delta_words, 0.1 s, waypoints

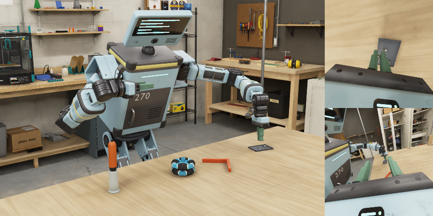R -69 272 1650, 80 0 60, 60 0 -80, 50. L 520 638 2047, 2 99 -10, -25 10 96, 8. Base. Camera 707, 0 22 98, 100 1 0

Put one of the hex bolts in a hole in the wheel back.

R right 0 tipaway 0 L right 0 close 8 B500465500
